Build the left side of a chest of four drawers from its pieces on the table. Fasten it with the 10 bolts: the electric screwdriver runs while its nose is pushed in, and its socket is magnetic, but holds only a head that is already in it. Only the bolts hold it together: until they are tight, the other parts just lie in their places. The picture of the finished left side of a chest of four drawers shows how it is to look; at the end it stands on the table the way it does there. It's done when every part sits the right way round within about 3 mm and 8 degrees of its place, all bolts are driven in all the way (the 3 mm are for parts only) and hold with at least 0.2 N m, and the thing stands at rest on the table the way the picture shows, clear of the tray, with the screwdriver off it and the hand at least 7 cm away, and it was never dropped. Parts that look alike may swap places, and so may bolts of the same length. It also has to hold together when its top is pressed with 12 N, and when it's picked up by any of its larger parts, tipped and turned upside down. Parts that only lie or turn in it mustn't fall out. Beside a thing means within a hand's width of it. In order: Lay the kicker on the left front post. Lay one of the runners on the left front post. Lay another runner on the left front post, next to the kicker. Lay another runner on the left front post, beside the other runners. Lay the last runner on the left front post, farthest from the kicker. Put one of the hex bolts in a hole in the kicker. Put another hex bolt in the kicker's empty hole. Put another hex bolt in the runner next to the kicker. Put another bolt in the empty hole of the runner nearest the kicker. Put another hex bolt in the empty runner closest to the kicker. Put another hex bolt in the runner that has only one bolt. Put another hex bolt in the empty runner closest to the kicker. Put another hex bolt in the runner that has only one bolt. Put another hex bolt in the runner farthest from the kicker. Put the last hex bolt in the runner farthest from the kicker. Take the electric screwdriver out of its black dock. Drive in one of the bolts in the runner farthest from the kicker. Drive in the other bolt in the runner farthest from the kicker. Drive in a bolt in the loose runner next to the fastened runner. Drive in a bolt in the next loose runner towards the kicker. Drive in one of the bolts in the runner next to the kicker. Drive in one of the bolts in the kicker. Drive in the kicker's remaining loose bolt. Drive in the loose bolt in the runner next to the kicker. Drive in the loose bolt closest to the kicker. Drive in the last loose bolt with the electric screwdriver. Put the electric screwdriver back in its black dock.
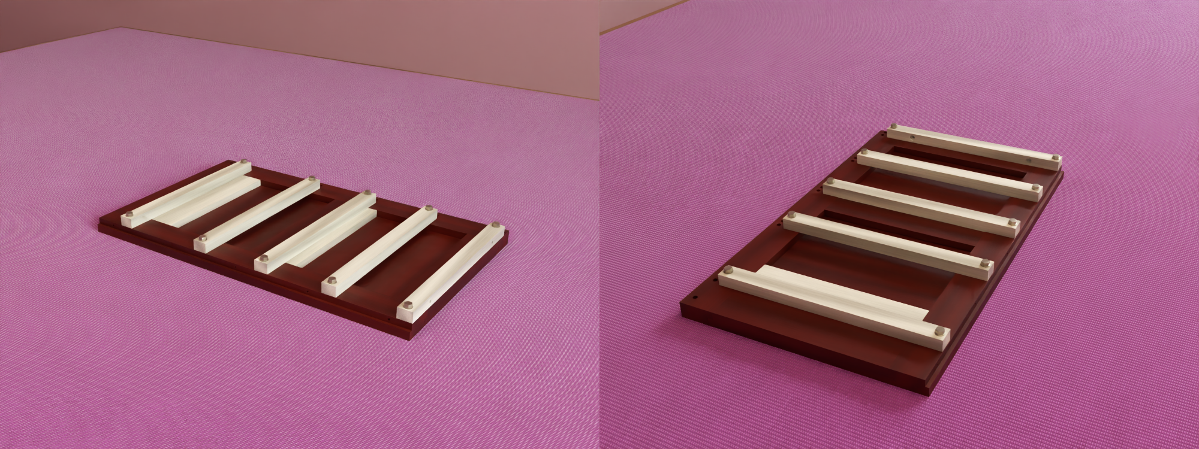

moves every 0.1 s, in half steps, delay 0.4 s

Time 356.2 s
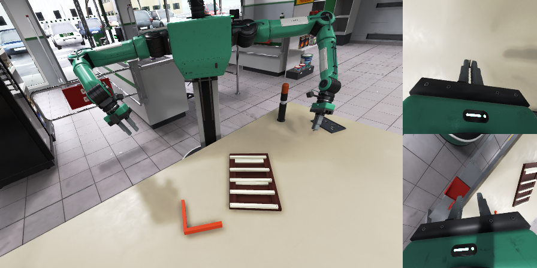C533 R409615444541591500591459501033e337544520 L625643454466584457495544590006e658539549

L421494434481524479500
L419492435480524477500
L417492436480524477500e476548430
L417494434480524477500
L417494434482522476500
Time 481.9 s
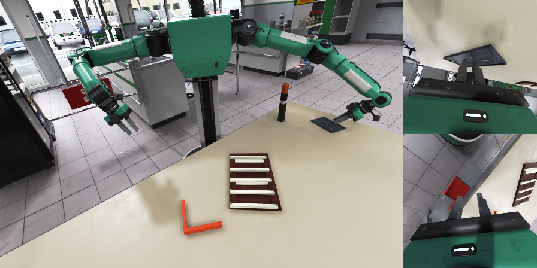C533 R410615444541591500591459501033e337543519 L671655488438570536451501413013e651568527

L499504503
L499504503
hold
L499498503
L498498501
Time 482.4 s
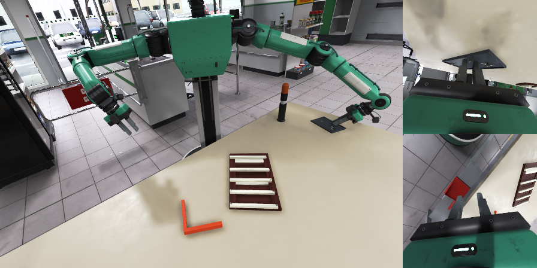C533 R410615444541591500591459501033e337543519 L671657488439570536450501413013e650570526

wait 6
L501498502500500500496
hold
L499498503500500500497
hold
hold
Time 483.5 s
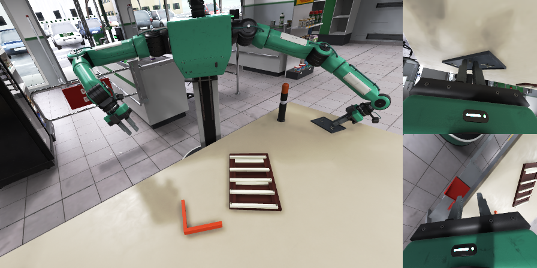C533 R410615444541591500591459501033e337543519 L671658487439570536450501413013e650570525

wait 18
L498496501
L498478501497502499500
L498456501494504500500
L481444491484508503500
L452446475475514508500
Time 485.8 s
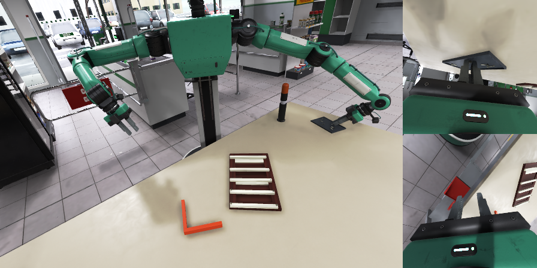C533 R410615444541591500591459501033e337543519 L671658487439570536450501413006e650570525

L427458460471516507500
L411472448469518508500
L405482443466518506500
L403486442466518506500
L401488443466520506500
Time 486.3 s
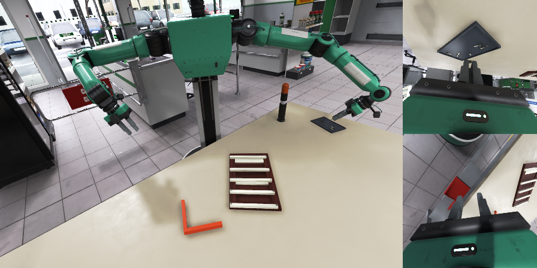C533 R410615444541591500591459501033e337543519 L664647484439573532443488418006e655560533

L403492444466520504500
L403492444465520502500
L403490444467520502500
L405490442467520502500e494514481
L405492442466520500500
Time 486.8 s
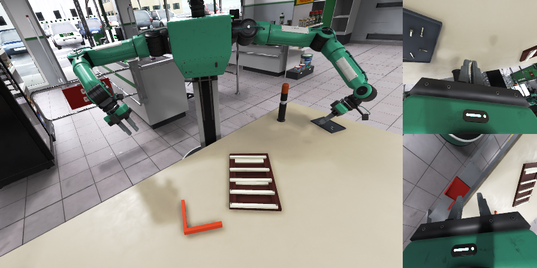C533 R409615444541591500591459501033e337543519 L638643468440578520431463437006e656554537

L405492443468520499500
L403494444468522499500
L406492445468522497500
L406492445467520495500
L403492444467520495500
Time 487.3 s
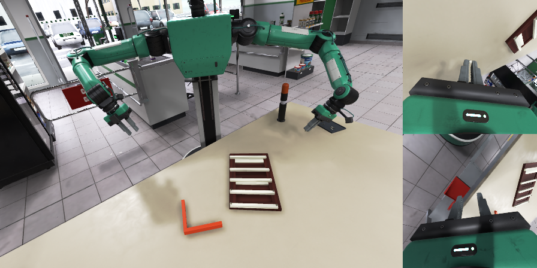C533 R409615443541591500591459501033e337543519 L613641453442581507422447466006e655557534

L405494443469522495500e476538451
L403494444469522493500
L406492445469522493500
L404494448469522493500
L404494446470520490500
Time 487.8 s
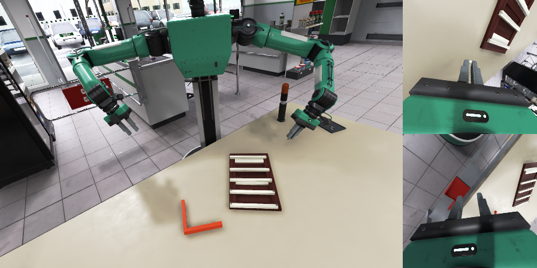C533 R409615444541591500591459501033e337543519 L584640436445583493417445502006e649569522

L404496446470520490500
L406496445470522490500
L404496446469522489500e443528432
L404496446471522486500
L404500446471522486500
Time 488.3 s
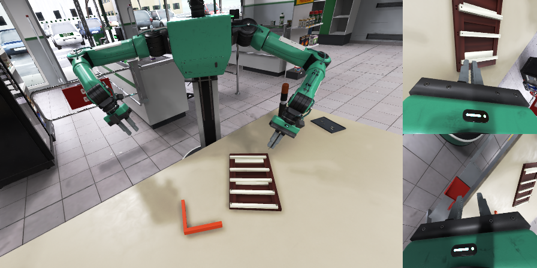C533 R409615444541591500591459501033e337543520 L558639421449584480416457534006e639580507

L406504445471520486500
L408506447472520485500
L411508450474520485500
L437524465477516486500
L465542482479514488500
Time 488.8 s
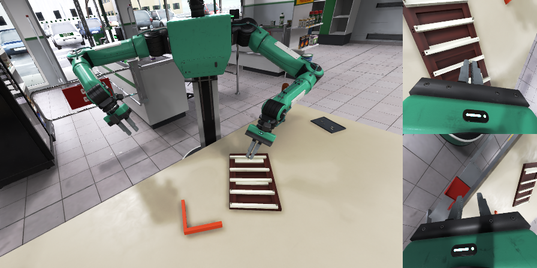C533 R409615443541591500591459501033e337543520 L534639407453582469422477558006e626586493

L490548495487508491500
L502540499
L504522501
L503508501500500500500
hold
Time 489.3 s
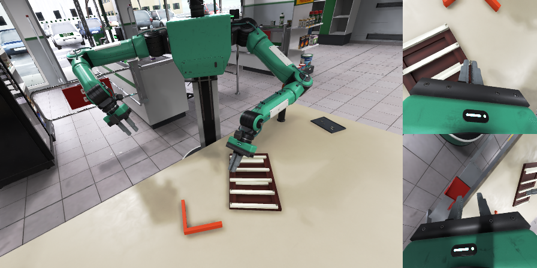C533 R409615443541591500591459501033e337543520 L516646397457581459431500572006e609591482

hold
hold
hold
hold
hold
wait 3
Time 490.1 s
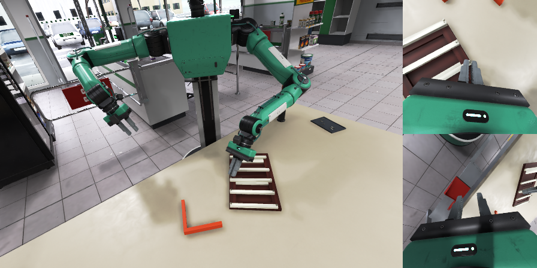C533 R409615444541591500591459501033e337543520 L516650397458581459431501572006e608594483

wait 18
L501502502
L501504502e498496494
L503504501
L503502501
L503502503
L501502504
L503502501
hold
hold
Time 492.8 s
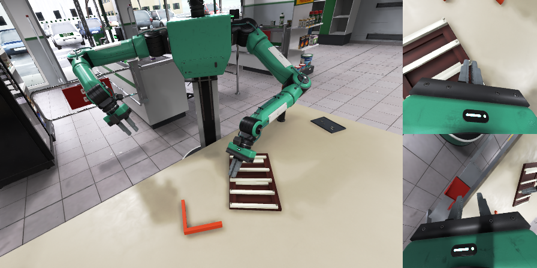C533 R409615443541591500591459501033e337543520 L516651397458581459431501572006e608593482

L501500502
L501502502
L503504503
hold
hold
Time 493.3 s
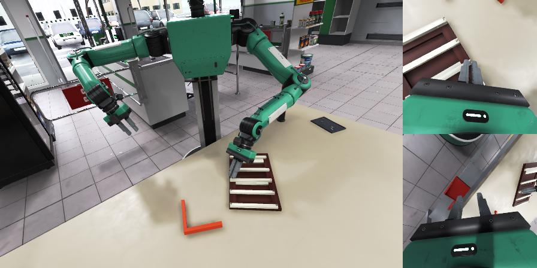C533 R409615444541591500591459501033e337543520 L517652397458581459431501572006e608594482

hold
hold
hold
hold
hold
L503498501
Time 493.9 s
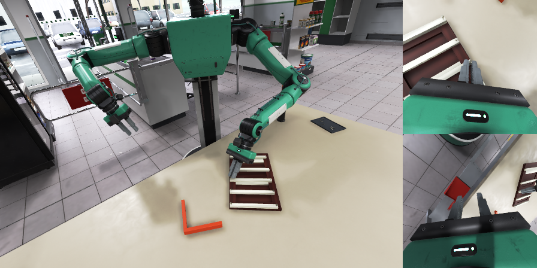C533 R409615444541591500591459501033e337543520 L517653397457580458431501572006e608594483

hold
hold
hold
hold
hold
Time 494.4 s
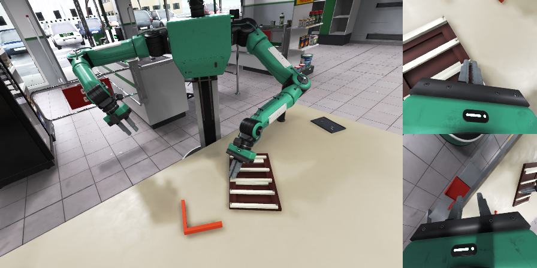C533 R409615444541591500591459501033e337543520 L517653397457580459431501572006e608594482

hold
hold
hold
hold
hold
